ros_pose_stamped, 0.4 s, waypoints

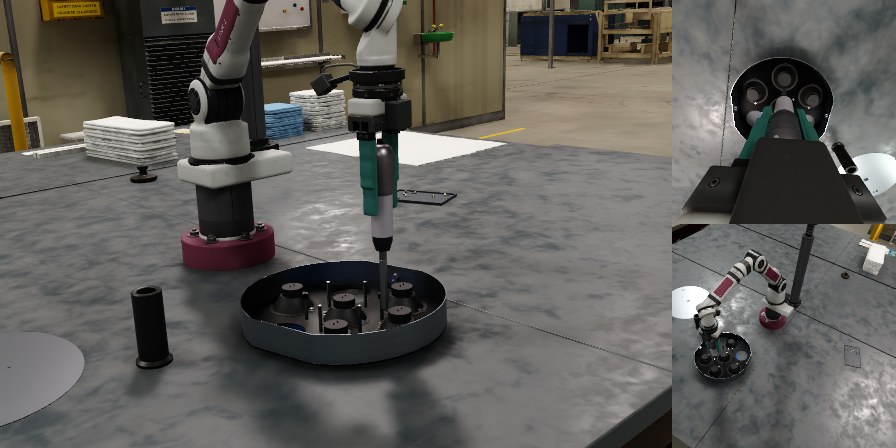R 464 -56 188, 0 0 -100, 21 -98 0, 35. Camera 1169 -741 435, -73 63 -27, 66 75 -5
pose: {position: {x: 0.4644, y: -0.0563, z: 0.1876}, orientation: {x: 0.995, y: 0.104, z: -0.001, w: 0.001}}
gripper: {position: 0.0352}

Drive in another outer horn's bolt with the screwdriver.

pose: {position: {x: 0.4527, y: -0.0469, z: 0.1674}, orientation: {x: 0.995, y: 0.104, z: -0.001, w: 0.001}}
gripper: {position: 0.0000}
